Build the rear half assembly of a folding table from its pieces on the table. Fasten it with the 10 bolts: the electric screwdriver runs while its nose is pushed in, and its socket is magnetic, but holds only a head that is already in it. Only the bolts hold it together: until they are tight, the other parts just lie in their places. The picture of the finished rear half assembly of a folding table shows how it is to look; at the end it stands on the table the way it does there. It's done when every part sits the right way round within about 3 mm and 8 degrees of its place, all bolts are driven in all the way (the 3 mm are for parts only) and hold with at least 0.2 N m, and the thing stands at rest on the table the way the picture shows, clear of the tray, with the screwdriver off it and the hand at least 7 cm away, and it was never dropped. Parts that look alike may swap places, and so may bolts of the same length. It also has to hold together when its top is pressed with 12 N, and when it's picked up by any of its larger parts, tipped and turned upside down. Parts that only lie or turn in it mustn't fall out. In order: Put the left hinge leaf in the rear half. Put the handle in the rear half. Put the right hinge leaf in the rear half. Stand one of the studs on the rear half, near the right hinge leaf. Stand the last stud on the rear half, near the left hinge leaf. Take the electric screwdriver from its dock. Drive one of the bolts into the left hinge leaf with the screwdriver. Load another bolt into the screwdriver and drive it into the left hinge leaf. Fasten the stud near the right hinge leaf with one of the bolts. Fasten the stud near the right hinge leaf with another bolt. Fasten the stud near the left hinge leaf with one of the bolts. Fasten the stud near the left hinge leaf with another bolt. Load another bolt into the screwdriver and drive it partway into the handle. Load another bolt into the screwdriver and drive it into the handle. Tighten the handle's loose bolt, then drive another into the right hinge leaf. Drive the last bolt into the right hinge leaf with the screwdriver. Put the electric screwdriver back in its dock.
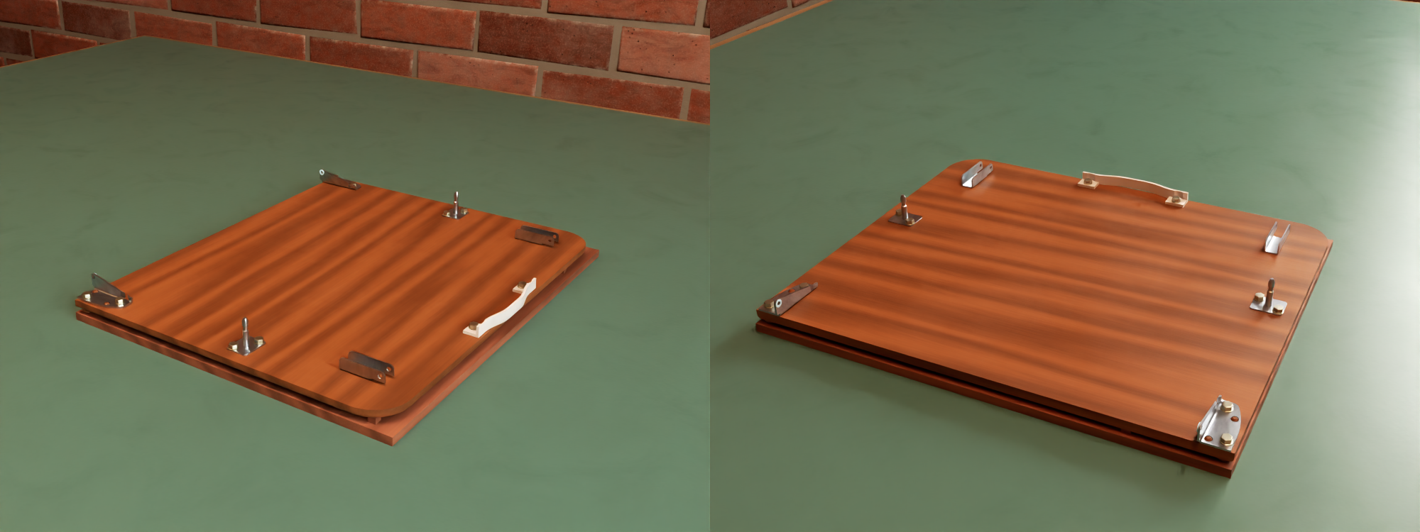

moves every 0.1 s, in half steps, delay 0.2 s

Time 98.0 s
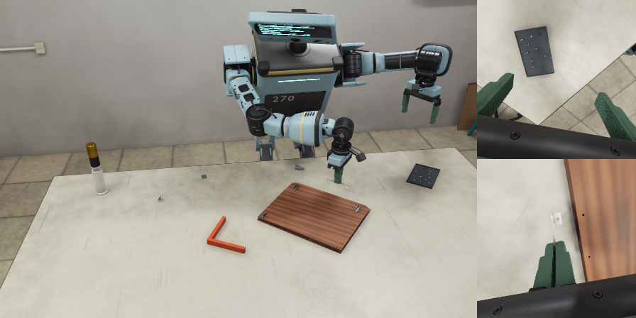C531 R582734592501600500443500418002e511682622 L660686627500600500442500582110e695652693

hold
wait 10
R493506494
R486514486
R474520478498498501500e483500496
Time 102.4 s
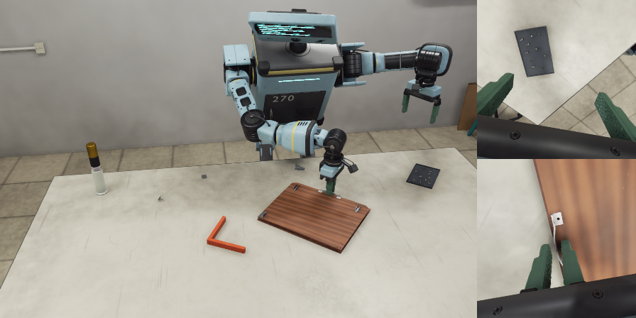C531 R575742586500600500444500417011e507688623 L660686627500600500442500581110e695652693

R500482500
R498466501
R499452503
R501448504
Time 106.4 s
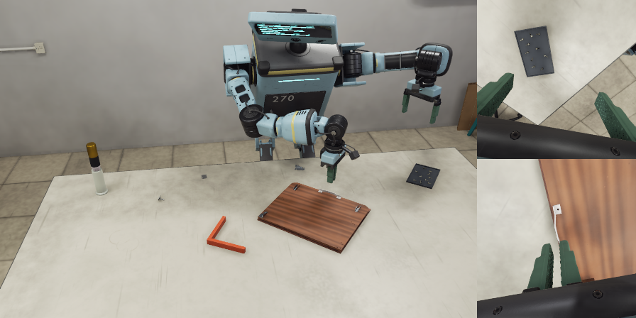C531 R575729587500600500444500417011e506683621 L660686627500600500442500581110e695652693

L439522504500516500500
L422528504500520500491
L408532505500524500500
L402536508500526500490e481488451
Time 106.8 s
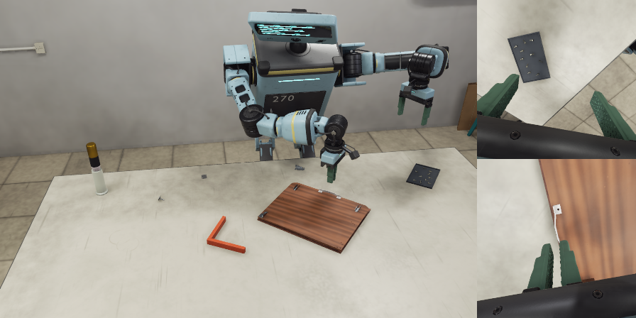C531 R575729587500600500444500417011e506683621 L650690628500600500450500586090e693652688

L403536509501526502500
L404534511501524502490
L399534511501524502500
L396534508500526500491e454488424
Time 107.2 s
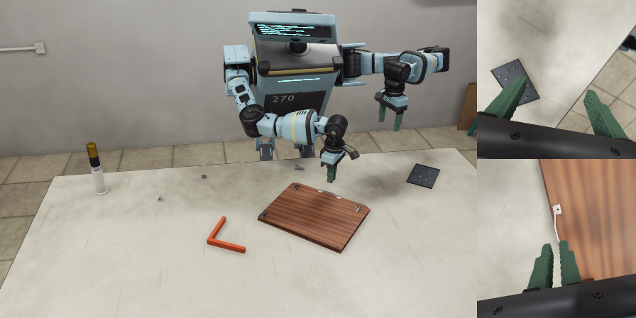C531 R575729587500600500444500417011e506682621 L629698629500600500467500594071e688650676

L396534508500526500500
L400534508501526502490
L403538509499526503500e436502428
L404540511499524503490
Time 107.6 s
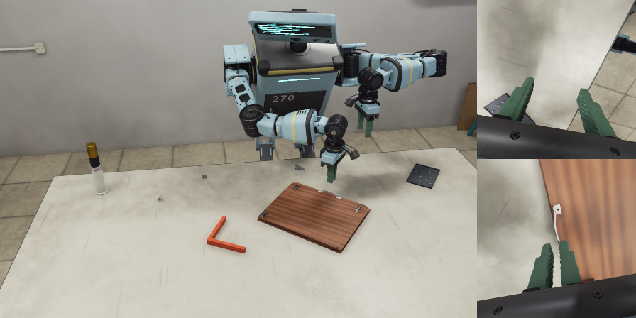C531 R575729587500600500444500417011e506682621 L607705632501600500486500599052e676649659

L406540511500524500500
L405540509500526500491
L406542511501526502500e413514441
L406542511501524502490
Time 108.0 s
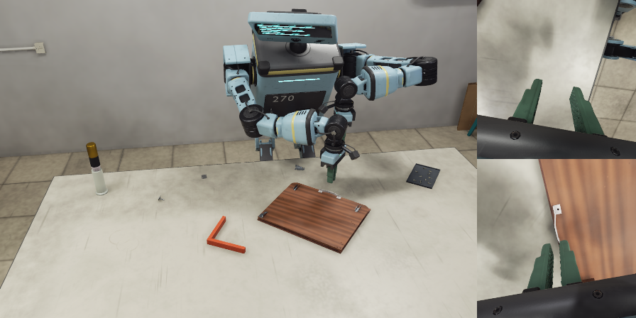C531 R575729587500600500444500417011e506682621 L586714634500600500505500600032e659651643

L403540509498524501500
L407540508498524501494
L419544506501522502500
L436550505501518502500
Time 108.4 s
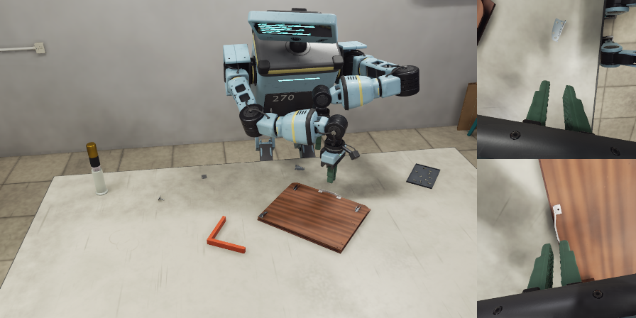C531 R575729587500600500444500417011e506682621 L565723636500600500524500597014e638655633

L462548502498510501500
L487538499498504501500
L497520499
hold
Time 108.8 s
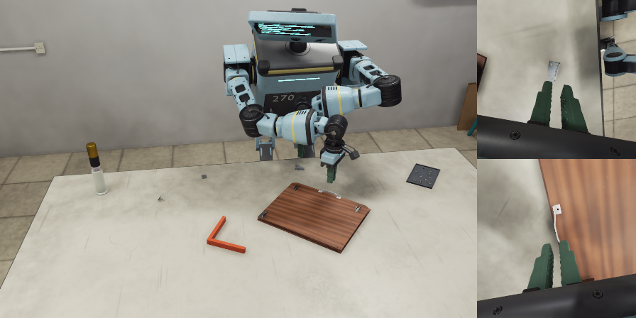C531 R575729587500600500444500417011e506682621 L553733637500600500534500594014e628662630

hold
hold
L502500499
hold
hold
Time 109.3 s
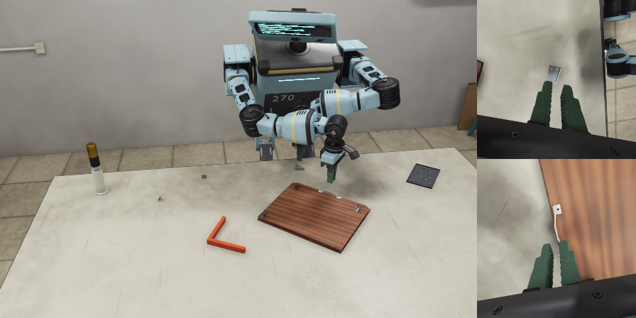C531 R575729587500600500444500417011e506682621 L553735637500600500534500594014e628663630

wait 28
L500510500e497500499
L501526502
L501536502500498500500
L501542502
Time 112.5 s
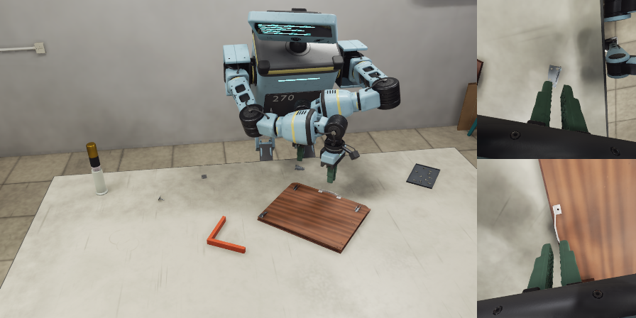C531 R575729587500600500444500417011e506683621 L553738637500600500534500594014e628664630

L503536501
L503524501
L500512500
hold
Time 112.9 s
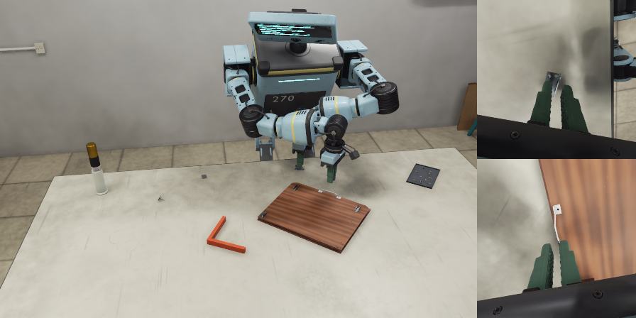C531 R575729587500600500444500417011e506683621 L553745637500600500534500594014e627668630

hold
L500500500500500500486
hold
hold
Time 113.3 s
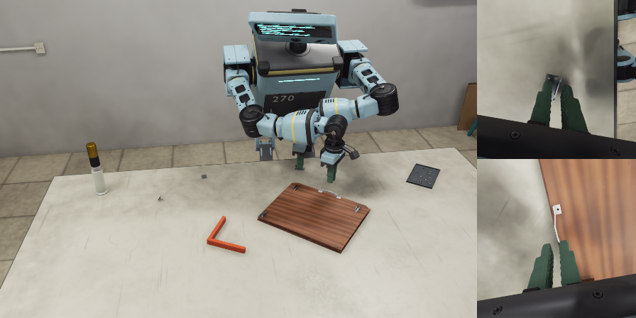C531 R575729587500600500444500417011e506683621 L553745637500600500534500594005e627668630

hold
hold
hold
hold
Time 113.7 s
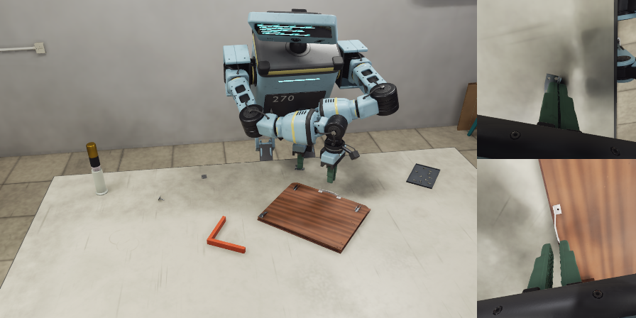C531 R575729587500600500444500417011e506683621 L553745637500600500534500594000e627668630

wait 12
R500498500
R500482500500498500500
R492466501500494500500
R462462506500478500500
R429470510500462500500e421490485
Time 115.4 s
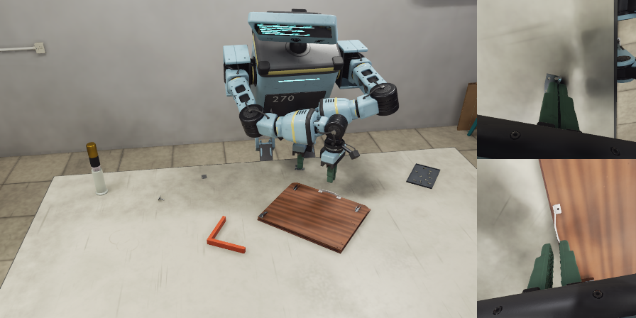C531 R575726587500600500445500416011e506681621 L553745637500600500534500594000e627668630

R406482512500450500500
R397492516500444500500 L500498500
R397496516503440501500e390484504 L500482500
R398496518503440501500 L501462497500498500500
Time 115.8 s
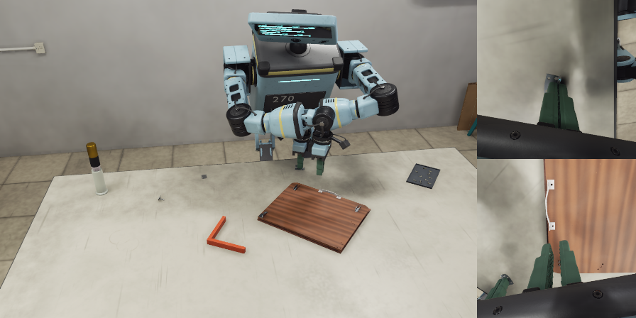C531 R556720590501600499478499403011e486680619 L553745637500600500534500594000e627669630

R398494520501442502500e398486518 L506442483500488500500
R398496524503442501500 L514432463502478499500
R397494522503440501500 L528446438502464499500e531464507
R395496523500440500500 L540468420500452500500
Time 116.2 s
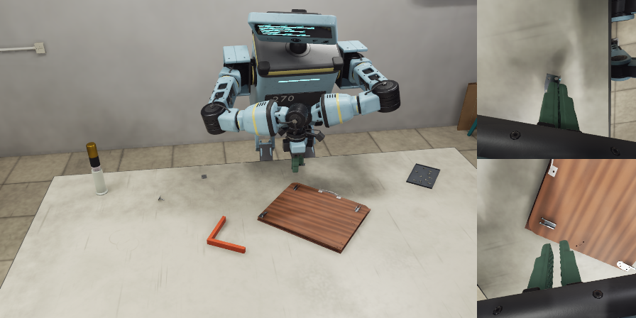C531 R534719594500600499522499402011e463677623 L555734633500600500525500597000e630662631

R396494520500442500500 L544480413500448500500
R398492520503442501500 L541480411500446500500
R398494520503442501500 L540480408500446500500
R399500522500442500500 L541482405499446498500
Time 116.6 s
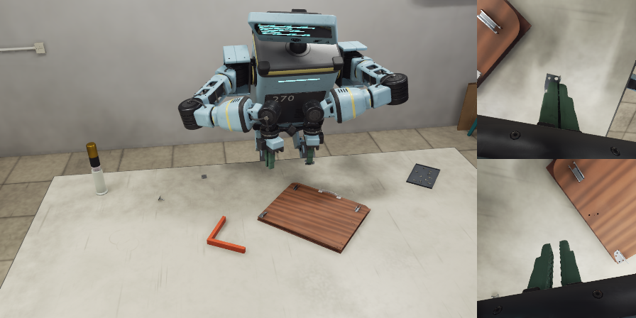C531 R511718599501600500562499422011e443676633 L564728615499600500487499599000e638659633

R396502520500442500500e423484568 L544482402499446498500
R396500520501442502500 L546480401500446500500
R396494519501440502500 L546478403498446501500
R395492517500442500500 L544482408497448499500
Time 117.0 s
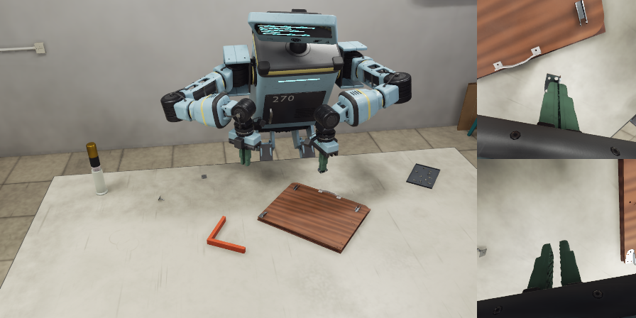C531 R491718603501600500587499451011e426673647 L572724596500600501453499588000e638658633

R399494517500444500500 L540490414499450498500
R412498517500448500500 L532502426500456500500
R434498512501462502500 L519520454498474501500
R455496506501476502500 L508532482497490499500
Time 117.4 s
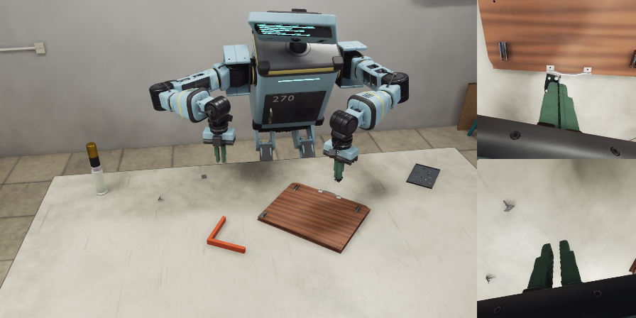C531 R467717608501600500600499497011e415670664 L582721575499600501420499560000e633659632

R479498502500486500500 L501526497
R494500500
hold
hold
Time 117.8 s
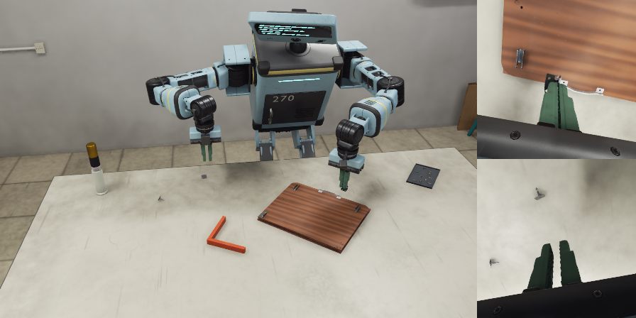C531 R461716608500600500600500509011e413669668 L583726573500600500417500556000e632662631

hold
B503499500
B512497499
B525493499
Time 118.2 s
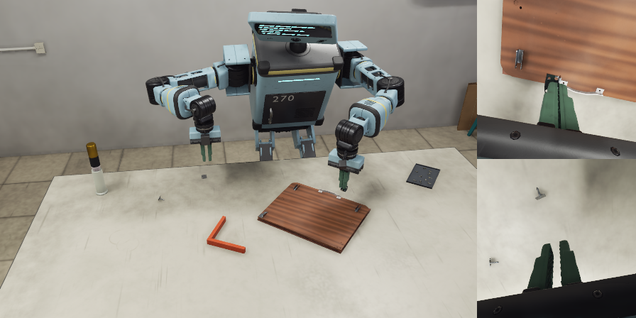C531 R461716608500600500600500509011e412669668 L583726573500600500418500557000e632662631

B538489499
B548486498
B555484497
B558484497
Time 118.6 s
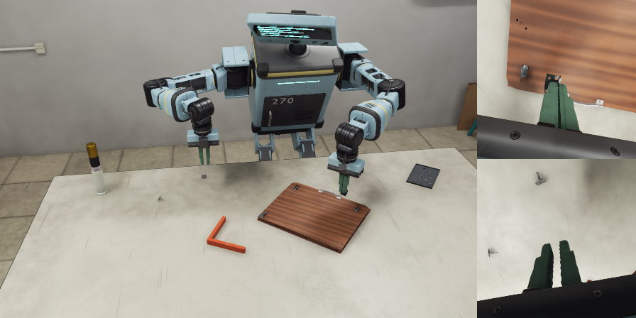C531 R458716596500600499600500508011e409669653 L580726560500600500418500557000e629662615

B557484498
B552485498
B544487498
B534491498
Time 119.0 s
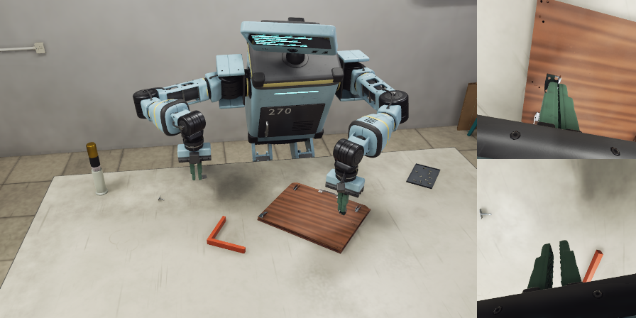C531 R453716571500600500600500507011e404669629 L574726534500600500418500558000e623662589

B521494499
hold
hold
hold
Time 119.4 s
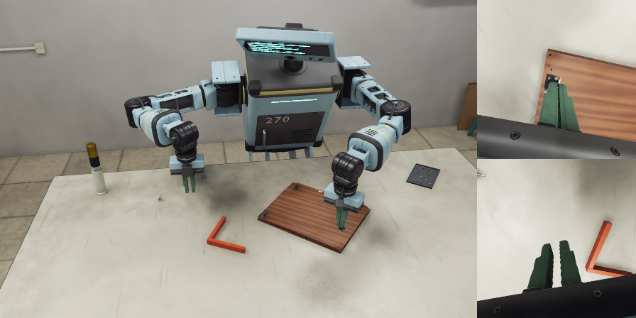C531 R449717558500600500600500507011e402669619 L570726520500600500419500558000e621662578

hold
L500502496
hold
hold
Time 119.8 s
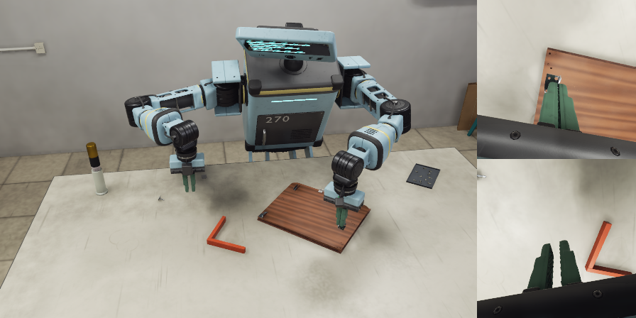C531 R450716559500600500600500507011e402669619 L570726521500600500419500558000e621662579

hold
hold
hold
hold
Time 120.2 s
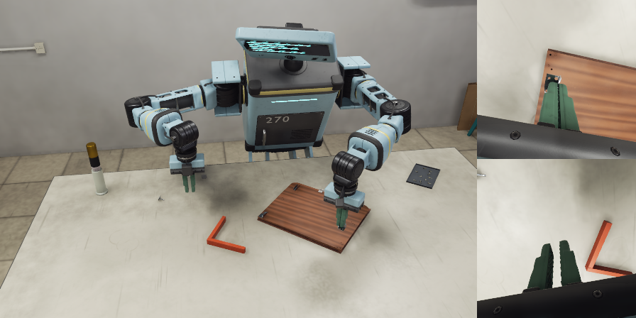C531 R449716559500600500600500507011e402669619 L570726521500600500419500558000e621662579

hold
hold
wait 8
L499514496499500498500
L496534491499498496500
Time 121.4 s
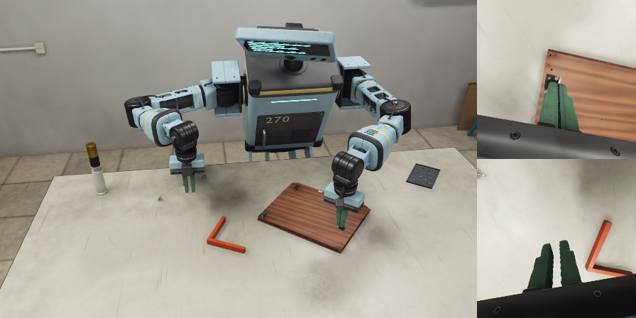C531 R449716559500600500600500507011e402669619 L570726521500600500419500558000e621662579

L495550487497498497500
L495556482496498495500
L499550485
L497536493499498498500
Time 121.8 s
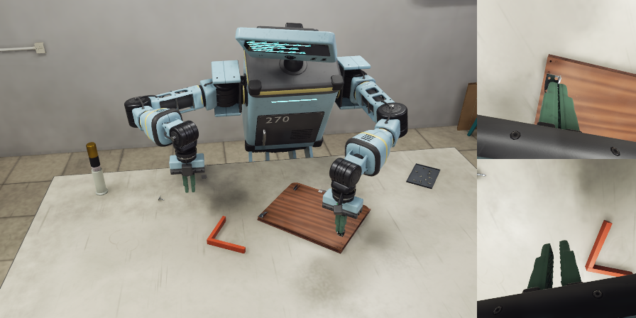C531 R449716559500600500600500507011e402669619 L570734519502600498418503557000e616667578

L500520496
hold
hold
hold
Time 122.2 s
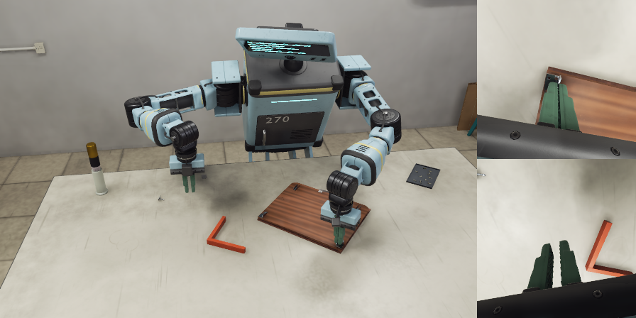C531 R449716559500600500600500507011e402669619 L569740517504600498417504556000e614670578

hold
L500500500
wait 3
L498502501
L497506503
L495508504
L495510504
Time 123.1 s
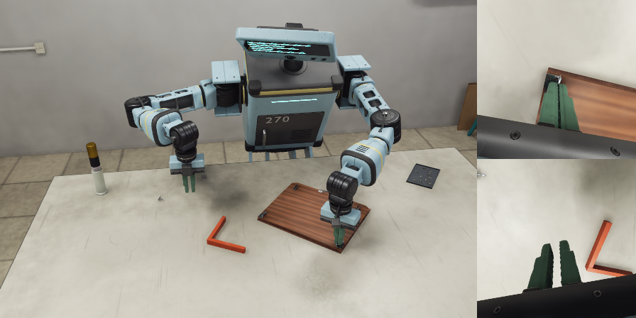C531 R449716559500600500600500507011e402669619 L569741517504600498417504556000e614670578

L493512505
L491514505
hold
hold
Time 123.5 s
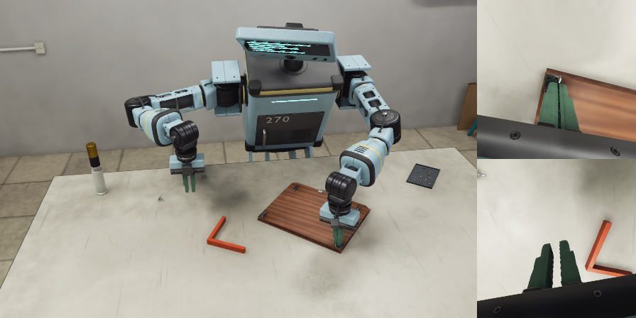C531 R450716559500600500600500507011e402669619 L569741517505600497417506556000e614670578

hold
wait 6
L490512508503502503514
L490512508503502503509
L497510503501500502500
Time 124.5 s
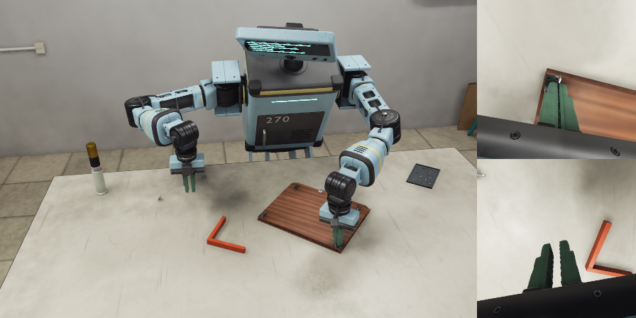C531 R450716559500600500600500507011e402669619 L569742517505600497417506556002e613671578

L496500501
L496486501
L496464501
L501444502
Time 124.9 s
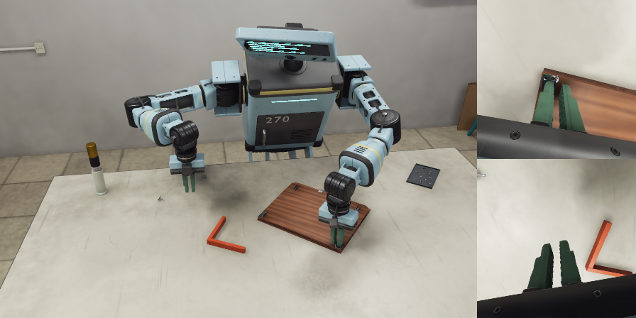C531 R450716559500600500600500507011e402669619 L568742518504600497417505556009e614670578

L502446499
L500462500
L498480501
L500492500
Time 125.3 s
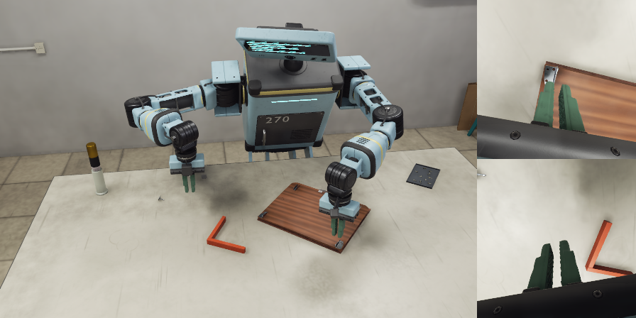C531 R450716559500600500600500507011e402669619 L568731518503600497417505556009e615665578

hold
hold
hold
hold
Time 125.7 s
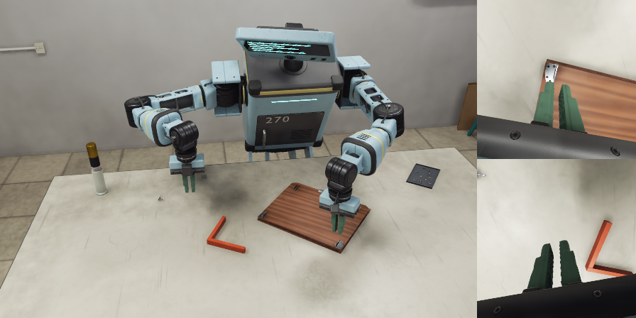C531 R449716559500600500600500507011e402669619 L568729518503600497417504556009e615664578

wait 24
R497500503500506500504
R489502511500516500500
R479506519500530500500
R470508527500544500500
R463510531500554500503
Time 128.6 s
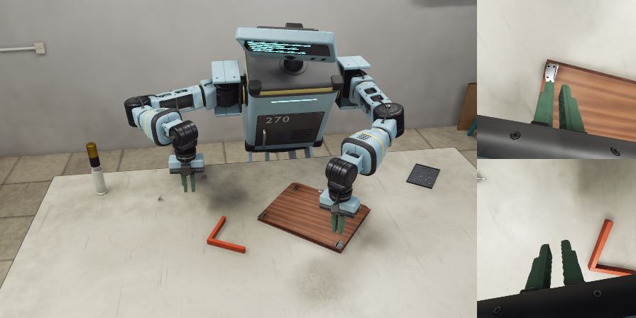C531 R447717561500600500600500495015e401668622 L568729518503600497417504556009e615664578

R459512533500560500500
R459514533500560500503
R459514533500560500500
R457514534502560499503
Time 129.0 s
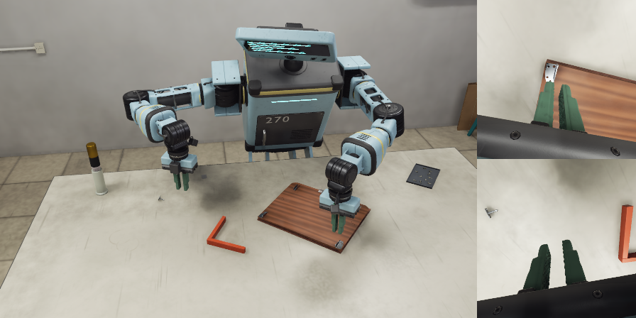C531 R440719567500600499591500458021e397666633 L568729518503600497417504556009e615664578

R457512534502560499500
R458512535500560500503
R460512535500560500500
R460514535500560500500e499486548
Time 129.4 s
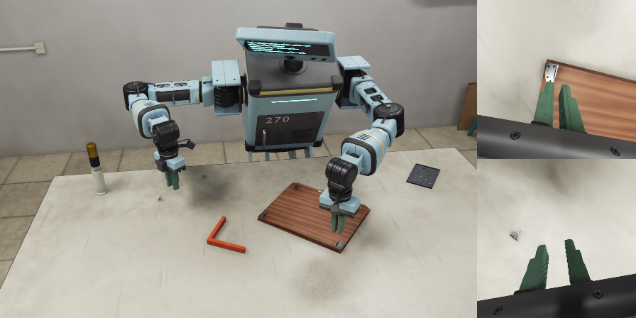C531 R429722575500600500558500419027e396661645 L568729518503600497417504556009e615664578

R462514534500560500500
R462512534500560500505
R462510534500560500500
R463516531500558500503
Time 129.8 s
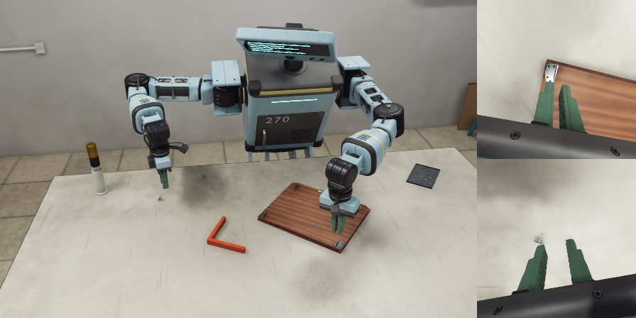C531 R421725583501600500516500401032e396658655 L568729518503600497417504556009e615664578

R464530529501554502500
R473538523501542502500e503498518
R487538511500520500500
R497528503
